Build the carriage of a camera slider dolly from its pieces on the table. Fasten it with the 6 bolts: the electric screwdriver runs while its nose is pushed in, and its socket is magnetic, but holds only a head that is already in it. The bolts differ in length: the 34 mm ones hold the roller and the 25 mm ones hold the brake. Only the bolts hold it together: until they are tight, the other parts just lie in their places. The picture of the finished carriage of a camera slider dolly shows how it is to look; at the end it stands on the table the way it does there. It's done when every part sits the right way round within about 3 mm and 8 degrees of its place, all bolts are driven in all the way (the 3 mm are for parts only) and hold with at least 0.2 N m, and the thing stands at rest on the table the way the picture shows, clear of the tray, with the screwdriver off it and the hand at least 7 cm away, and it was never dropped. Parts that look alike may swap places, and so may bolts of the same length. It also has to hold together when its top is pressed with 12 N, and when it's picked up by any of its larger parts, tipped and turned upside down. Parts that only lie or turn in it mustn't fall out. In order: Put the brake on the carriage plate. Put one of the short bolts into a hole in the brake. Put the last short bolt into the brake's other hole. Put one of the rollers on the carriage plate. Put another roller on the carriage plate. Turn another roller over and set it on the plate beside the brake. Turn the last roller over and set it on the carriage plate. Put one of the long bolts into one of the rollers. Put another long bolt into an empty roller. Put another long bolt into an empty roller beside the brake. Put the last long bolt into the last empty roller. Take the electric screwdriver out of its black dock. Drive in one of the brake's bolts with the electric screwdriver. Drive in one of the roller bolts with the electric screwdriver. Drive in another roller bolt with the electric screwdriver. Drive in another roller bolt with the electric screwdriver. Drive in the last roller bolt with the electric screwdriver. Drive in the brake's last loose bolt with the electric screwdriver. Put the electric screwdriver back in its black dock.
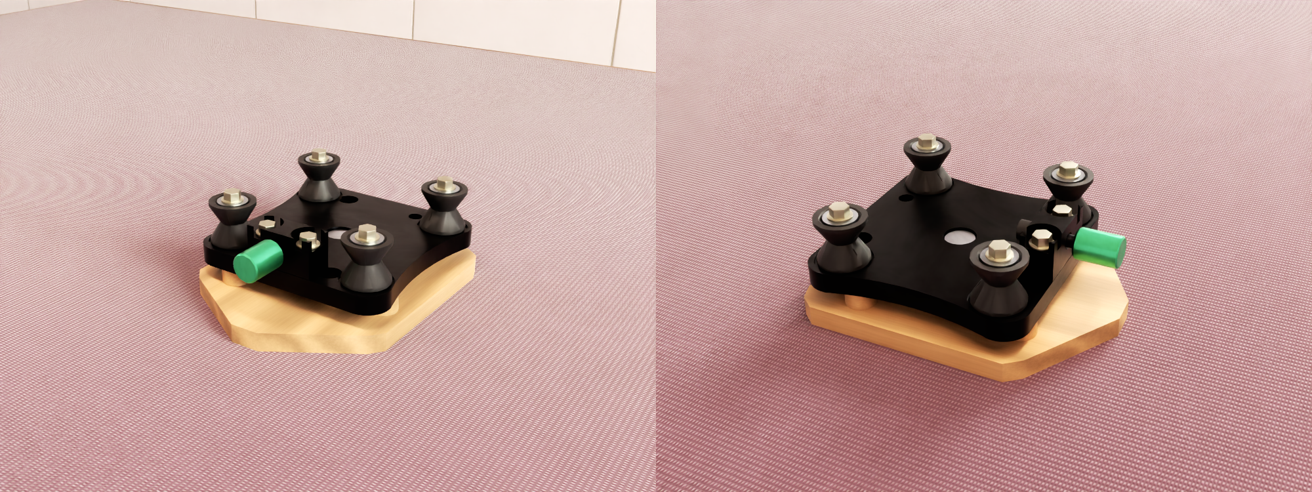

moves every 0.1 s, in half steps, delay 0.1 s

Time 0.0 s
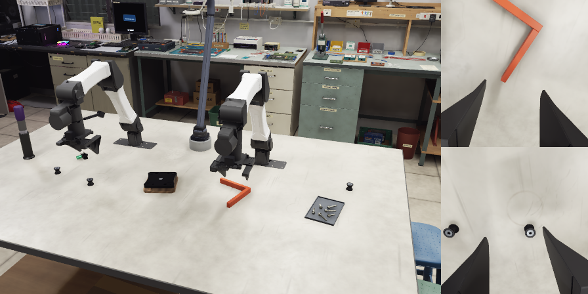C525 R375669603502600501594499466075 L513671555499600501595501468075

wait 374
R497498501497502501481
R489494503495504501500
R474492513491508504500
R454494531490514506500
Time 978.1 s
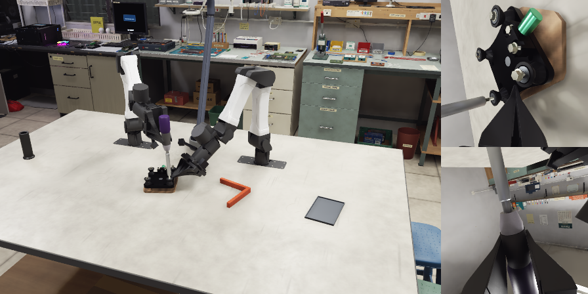C525 R455642576562509422579498562031 L454685588432559456551581529000

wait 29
R505428491478500490500
R505444487479500492500
R506452485483500493500
R506456485
R504472486491500492500
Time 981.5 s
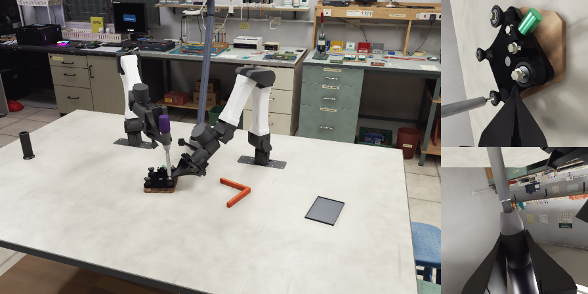C525 R455642576562509422579498562031 L454685588432559456551581529000

R496498486502504492500
R489524491513506494500
R484550495524506495500
R476584505534508501500
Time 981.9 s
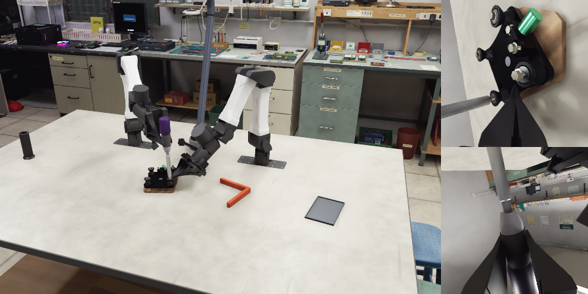C525 R455644576561510422579497561031 L454685588432559456551581529000

R472618516545508506500
R474636524551506512500
R475642527552504514500
R478640529
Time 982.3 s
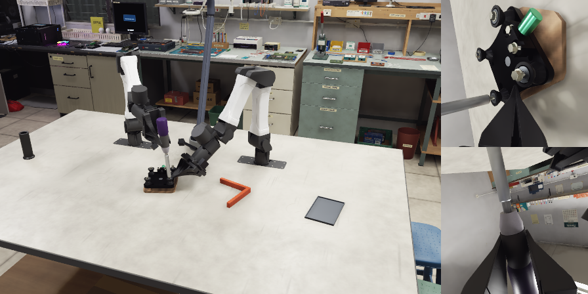C525 R454645575560511421580492559031 L454685588432559456551581529000

hold
R480638530
hold
R482638531548502517500
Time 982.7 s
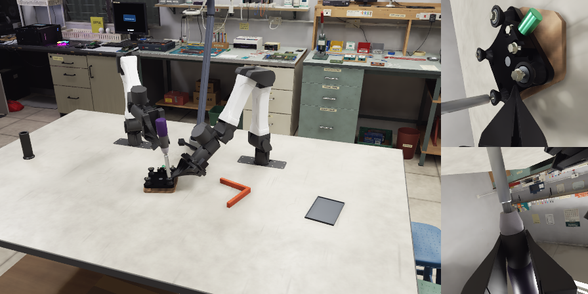C525 R453645575560512420580491559031 L454685588432559456551581529000

hold
hold
hold
hold
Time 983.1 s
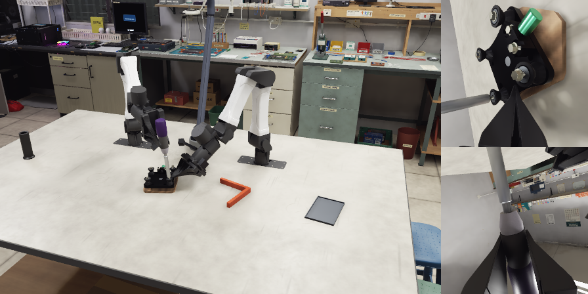C525 R453645575559512420580491559031 L454685588432559456551581529000

hold
hold
R481638533550504518500
hold
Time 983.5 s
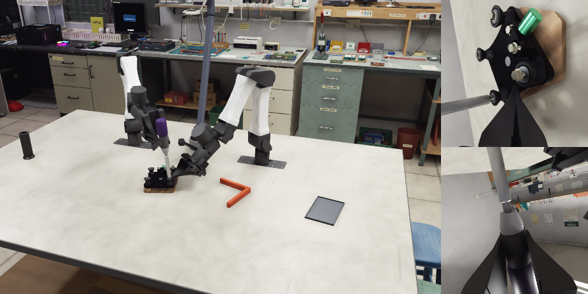C525 R453645575560511421580491560031 L454685588432559456551581529000

R482640531
hold
hold
R479640532
R479640532
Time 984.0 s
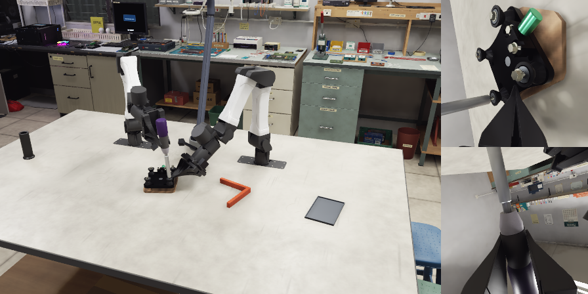C525 R453645575560511421580491560031 L454685588432559456551581529000

R479642532
hold
hold
R479644532
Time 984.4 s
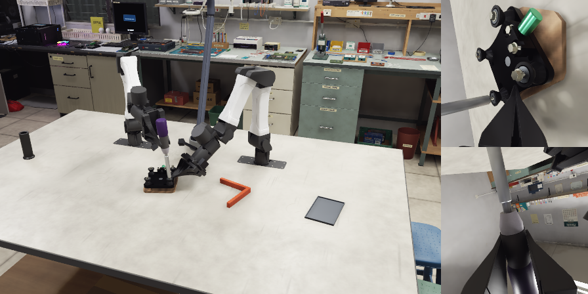C525 R453645575560511421580491560031 L454685588432559456551581529000

hold
hold
hold
R478644533
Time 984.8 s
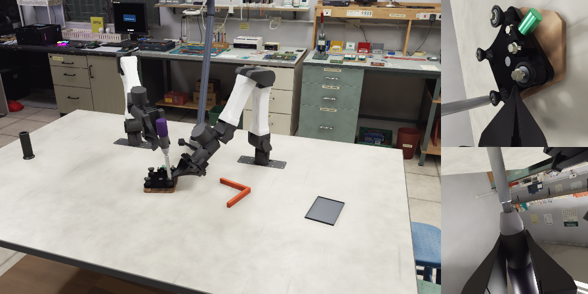C525 R454645575561511421580491560031 L454685588432559456551581529000

hold
hold
R478644533552506519500
hold
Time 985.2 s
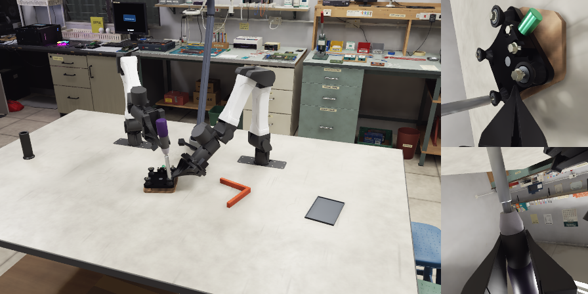C525 R454645575561511421580491560031 L454685588432559456551581529000

R478646533
hold
hold
hold
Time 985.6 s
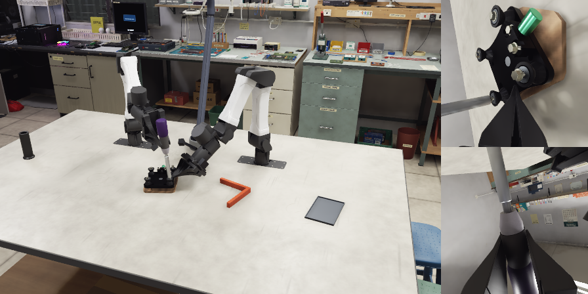C525 R454645575561511421580491560031 L454685588432559456551581529000

R478646533
hold
R478646533
hold
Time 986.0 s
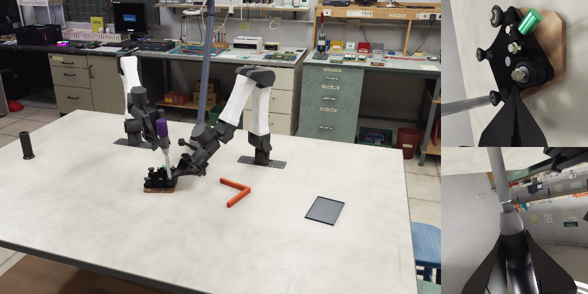C525 R454646575561511421580491560031 L454685588432559456551581529000

R478646533
R478648533
hold
hold
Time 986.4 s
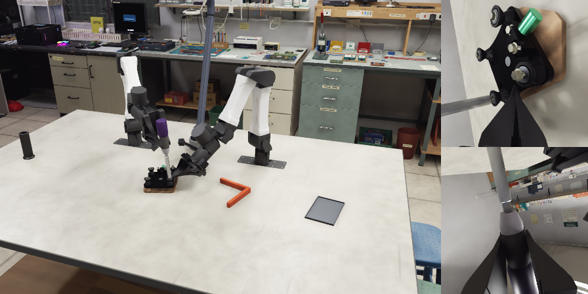C525 R454646575561511421580491560031 L454685588432559456551581529000

hold
R478646533552506519500
hold
hold
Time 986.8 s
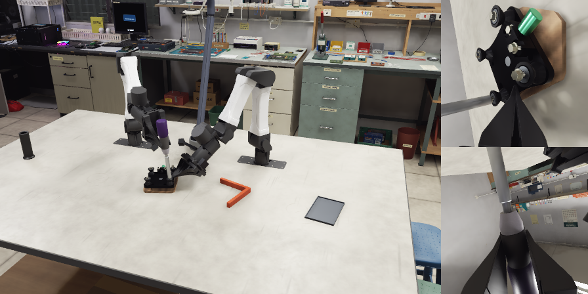C525 R454646575561512421580491560031 L454685588432559456551581529000

R476646532
hold
R476646532
hold
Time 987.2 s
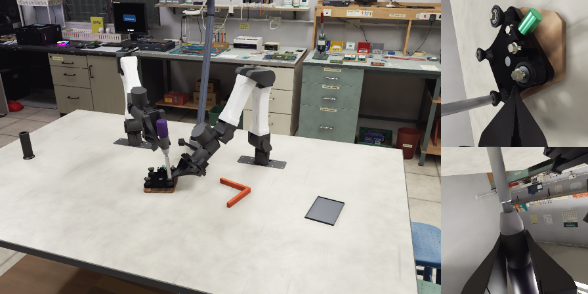C525 R454646575561512421580491560031 L454685588432559456551581529000

hold
hold
hold
hold
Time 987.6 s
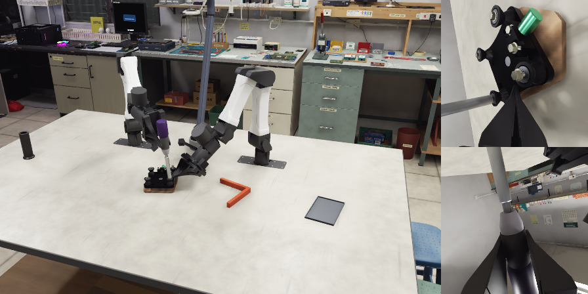C525 R454646575561512421579491560031 L454685588432559456551581529000

hold
hold
R478644533553506517500
hold
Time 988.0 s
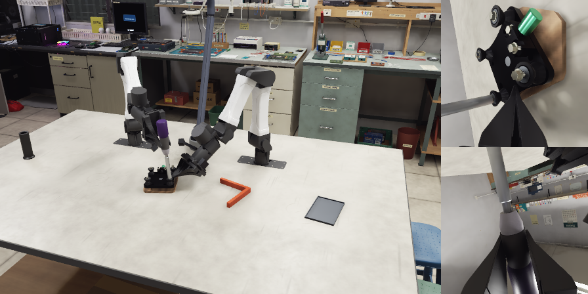C525 R454646575561512421579491560031 L454685588432559456551581529000

hold
hold
hold
hold
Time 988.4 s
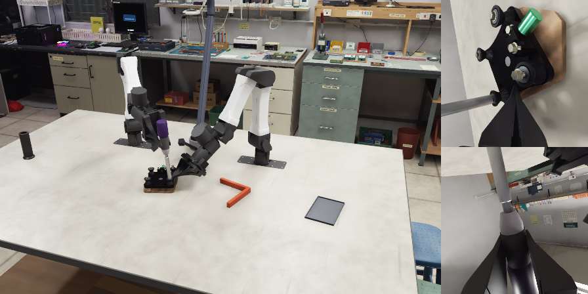C525 R454646575561512421579491560031 L454685588432559456551581529000

hold
hold
R476642532552506519500
R476642532549506519500
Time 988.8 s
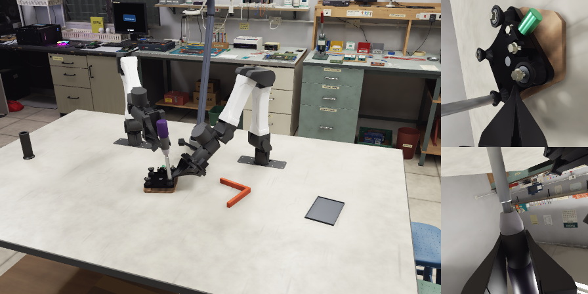C525 R454646575561512421579491560031 L454685588432559456551581529000

R477642531545504522500
R479644532543504525500
R481644535542504527500
R481634535538504527500
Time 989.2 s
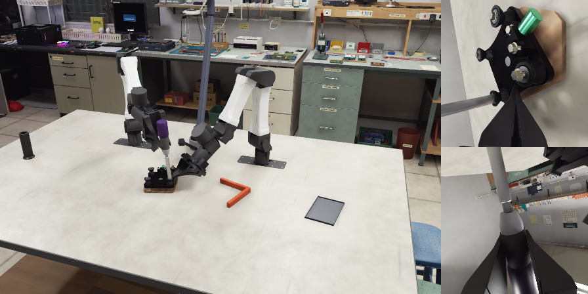C525 R454646575561512422579492560031 L454685588432559456551581529000

R479624536535506528500
R477622535533508526500
R476620537532508528500
R478620538532508528500
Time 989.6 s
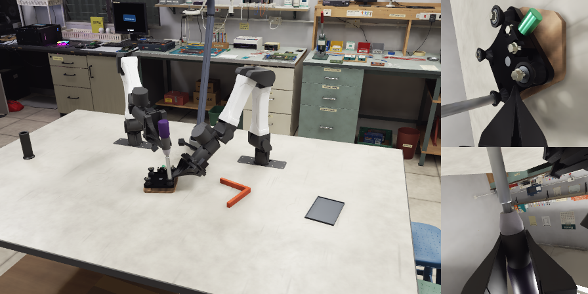C525 R455647575561512422579494561031 L454685588432559456551581529000

R478622538532506528500
R478622538
R479622539
R479622539
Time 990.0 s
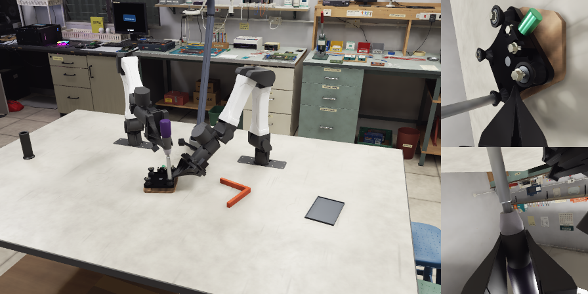C525 R456647576561512422579498561031 L454685588432559456551581529000

R479622539537506524500
hold
hold
R479624536
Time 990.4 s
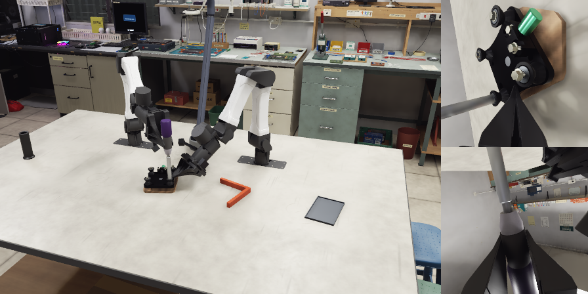C525 R456646577560511421580499561031 L454685588432559456551581529000

R479626536
R479636536542504523500
R479646536544504524500
R478648533546504525500
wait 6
R482630531541504522500
R492566518521502512500
R501498505502500501500
R504444500482500494500
R506402497469498489500
R506386497464498486500
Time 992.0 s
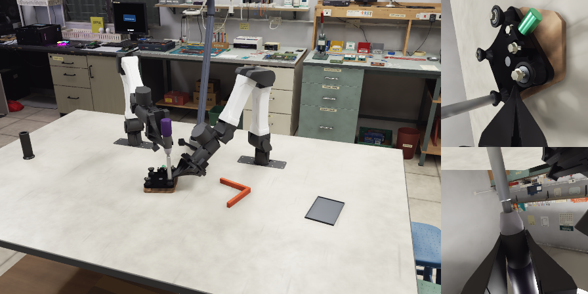C525 R456645577560510421580500560031 L454685588432559456551581529000

R505372499461498484500
R504358500456498484500
R502346504453500482500
R501338505451500481500
R501332505449498479500
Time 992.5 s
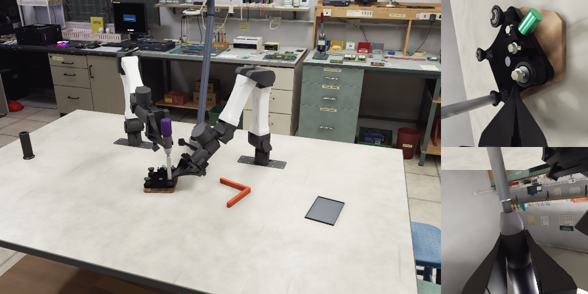C525 R456645577560510421580500560031 L454685588432558456551581529000

R501332505
hold
R503360502
hold
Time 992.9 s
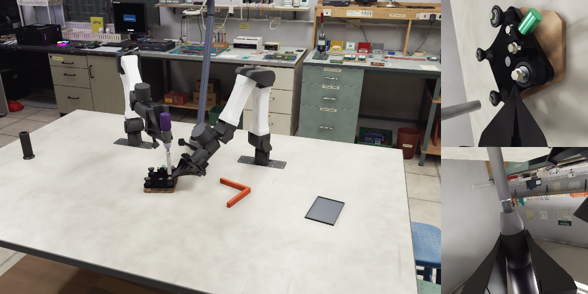C525 R456639577560504420580502560031 L454685588432558456551581529000

hold
hold
hold
hold
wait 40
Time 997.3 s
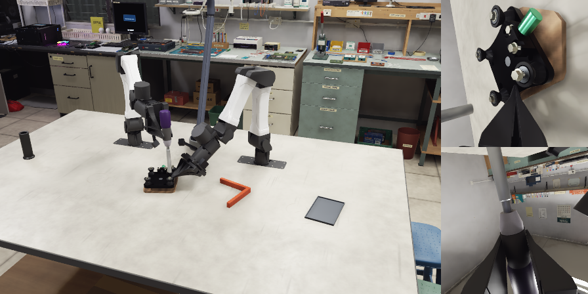C525 R456637577560502420580502560031 L454685588432558456551581529000

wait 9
R505390503
R507398511467494490500
R510408522469490493500
R513422538472486497500
R513436556476482502500
R513452577479478504500
R514466594484476507500
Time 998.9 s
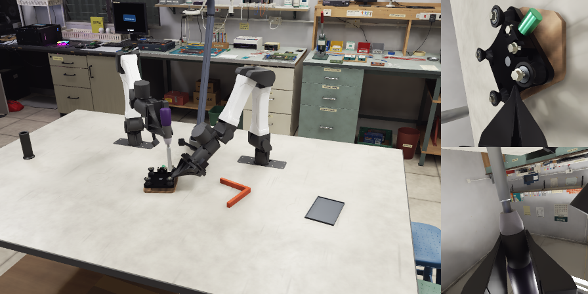C525 R457635579562500422578504562031 L454685588432558456551581529000

R515468601484474507500
R515462601482476503500
R513456591478478501500
R511454576478482498500
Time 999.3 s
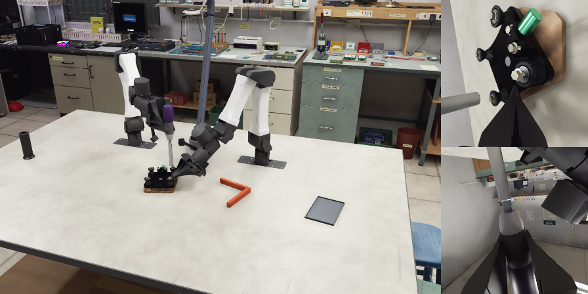C525 R457637590568504427573506568031 L454685588432558456551581529000

R510454554474486496500
R507456535474490494500
hold
R505456512
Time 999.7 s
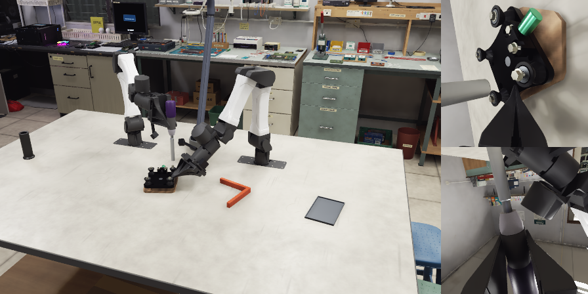C525 R458637600573503432567509573031 L454685588432558456551581529000

hold
hold
hold
hold
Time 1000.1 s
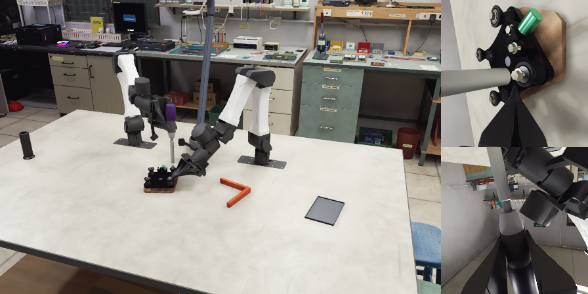C525 R458640601574505432567508574031 L454685588432558456551581529000

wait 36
R505434503
R504440498475498492500
R503446490478498494500
R503450488480500495500
R504454486
hold
hold
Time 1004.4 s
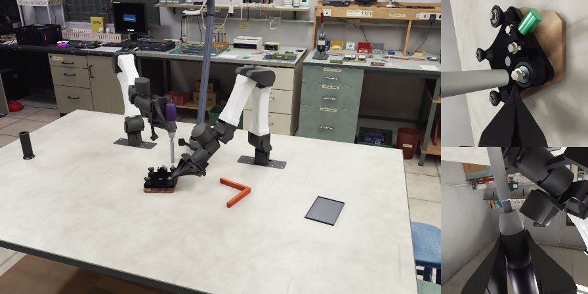C525 R458640601573505432567509573031 L454685588432558456551581529000

hold
hold
hold
hold
hold
hold
hold
hold
hold
hold
hold
hold
hold
hold
hold
hold
hold
hold
hold
hold
hold
hold
hold
hold
hold
hold
hold
hold
hold
hold
hold
hold
hold
hold
hold
hold
hold
R502440492
R501436494477500491500
R501434494476500490500
R501432494475500492500
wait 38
R501434494475498492500
R503432495474498494500
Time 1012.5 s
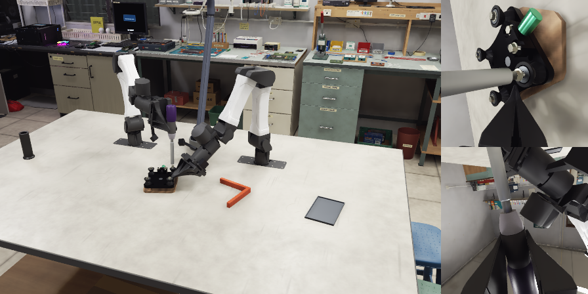C525 R458641600573506432567509573031 L454685588432558456551581529000

R508432495
R509432496474496494500
R509432496474496494500
hold
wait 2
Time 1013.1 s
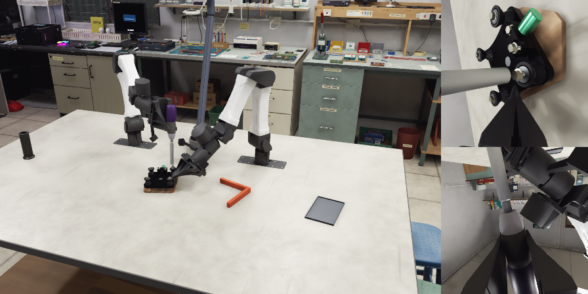C525 R458641600574506433567511574031 L454685588432558456551581529000

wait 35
R509432496
R511432497478496490500
R512432500
R513430501
hold
hold
hold
hold
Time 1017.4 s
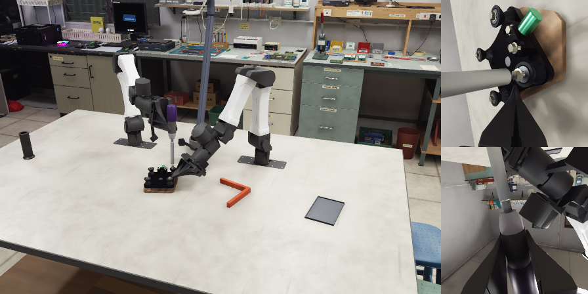C525 R458641601574506433566511574031 L454685588432558456551581529000

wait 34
R509438493
R507448488482498492500
R506456485483498493500
R507462483485498494500
R508482486492498498500
R509502493500500500500
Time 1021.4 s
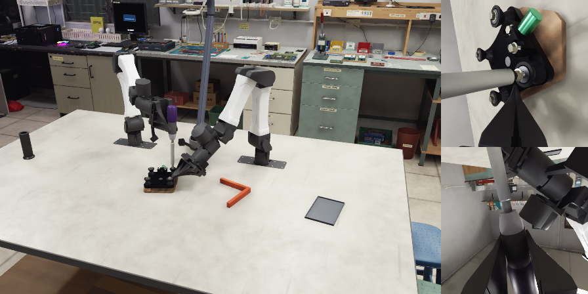C525 R458642600574507433566510574031 L454685588432558456551581529000

R506506497502500501500
R503504495
hold
R501500494
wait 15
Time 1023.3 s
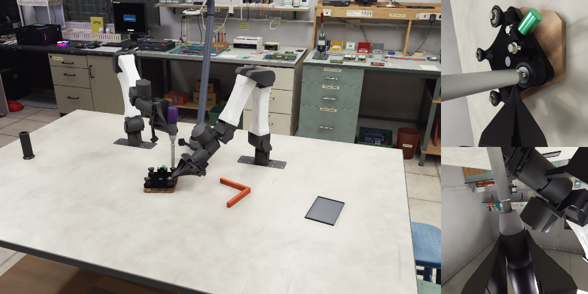C525 R459643600574508433566510574031 L454685588432558456551581529000

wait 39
R502480497494500499500
R501440498482500492500
R502416501473498486500
R501410503471498485500
R501410503
hold
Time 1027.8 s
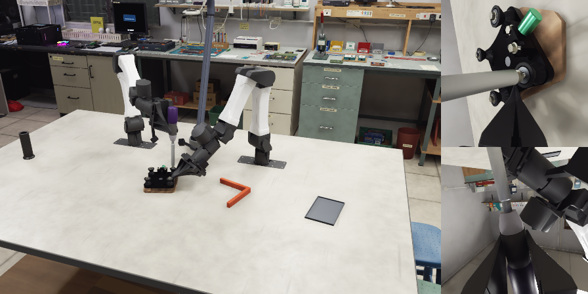C525 R459642600574507433566510574031 L454685588432558456551581529000

R502416501
hold
hold
R504422500475498488500
hold
hold
R503422499
hold
hold
hold
hold
hold
hold
hold
hold
hold
hold
hold
hold
hold
hold
hold
hold
hold
hold
hold
hold
hold
hold
hold
hold
hold
hold
hold
hold
hold
hold
hold
hold
R504426498
R505430496479498488500
R506432494
R508434495
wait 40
R508432495480498486500
R506432497
R506430497
hold
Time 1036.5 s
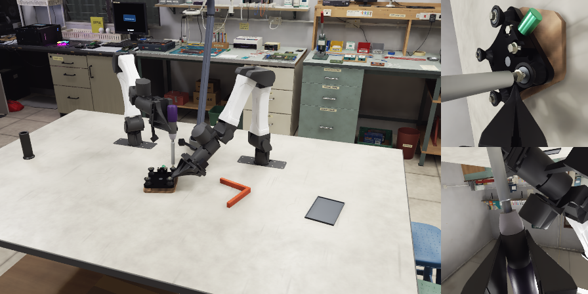C525 R459641601574506433566510574031 L454685588432558456551581529000

hold
hold
hold
hold
hold
hold
hold
hold
hold
hold
hold
hold
hold
hold
hold
hold
hold
hold
hold
hold
hold
hold
hold
hold
hold
hold
hold
hold
hold
hold
hold
hold
hold
hold
hold
hold
R505430496478498490500
R505430496475498492500
hold
R503430495
hold
hold
hold
hold
hold
hold
hold
hold
hold
hold
hold
hold
hold
hold
hold
hold
hold
hold
hold
hold
hold
hold
hold
hold
hold
hold
hold
hold
hold
hold
hold
hold
hold
hold
hold
hold
hold
R503432495475498492500
hold
R503430495
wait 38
R504434493
R506442490479498492500
R507450488482498492500
R509456484483498493500
R510468483489498496500
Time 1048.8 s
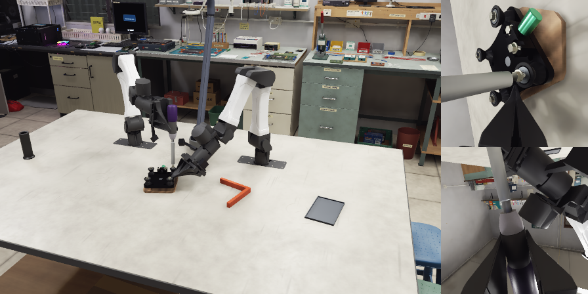C525 R458641600574506433566510574031 L454685588432558456551581529000

R505490487496500500500
R501500491499502502500
R494502490501504503500
R491494488
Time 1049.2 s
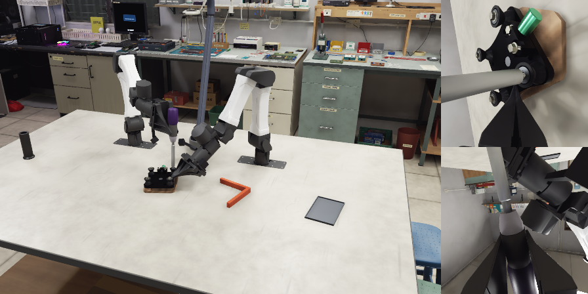C525 R459644600574509433566509574031 L454685588432558456551581529000

R490492489
R490490489496504500500
R488480493494504499500
R487474495492504498500
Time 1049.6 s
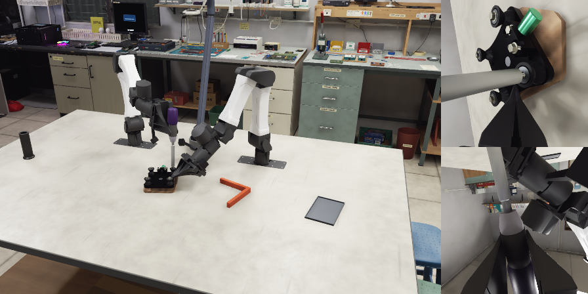C525 R458644600574509433566509574031 L454685588432558456551581529000

hold
hold
R489474496
hold
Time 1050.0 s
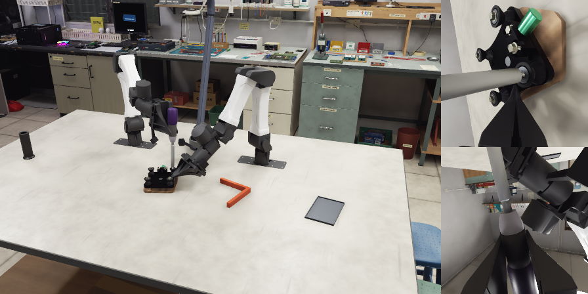C525 R458644599574509433566509574031 L454685588432558456551581529000

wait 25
R494462494487502495500
R501446491482500492500
R502460492485498494500
R501486498497498498500
R499492497499498497500
